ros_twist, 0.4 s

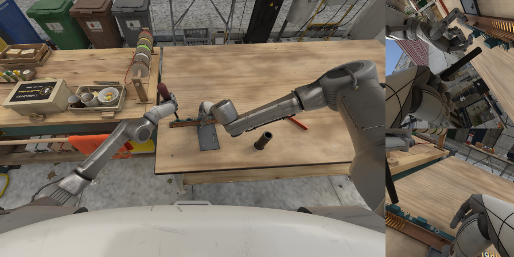R 586 -40 28, -3 26 -96, 99 11 0, 21, tips 16 25 122, 17 77 123, 7 47 80, -11 44 71. L 635 112 154, 100 6 -6, -7 99 -11, 0, tips 23 -68 113, 22 -45 68, 6 -43 69, -11 -41 63. Base. Head 0 58. Camera 125 1 683, 53 0 -85, 0 -100 0

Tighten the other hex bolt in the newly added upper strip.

right_twist: {linear: {x: 0.000, y: -0.001, z: 0.000}, angular: {x: 0.00, y: 0.00, z: 0.00}}
right_gripper: {position: 0.021}
right_thumb: {thumb_x: 0.000, thumb_y: 0.000, thumb_z: 0.000}
right_index: {index_x: 0.000, index_y: 0.000, index_z: 0.000}
right_middle: {middle_x: 0.000, middle_y: 0.000, middle_z: 0.000}
right_ring: {ring_x: 0.000, ring_y: 0.000, ring_z: 0.000}
left_twist: {linear: {x: 0.012, y: -0.089, z: -0.013}, angular: {x: 0.44, y: 0.06, z: 0.00}}
left_gripper: {position: 0.000}
left_thumb: {thumb_x: 0.000, thumb_y: 0.000, thumb_z: 0.000}
left_index: {index_x: 0.000, index_y: 0.000, index_z: 0.000}
left_middle: {middle_x: 0.000, middle_y: 0.000, middle_z: 0.000}
left_ring: {ring_x: 0.000, ring_y: 0.000, ring_z: 0.000}
cmd_vel: {linear: {x: 0.000, y: 0.000}, angular: {z: 0.000}}
head: {pan: 0.00, tilt: 0.00}
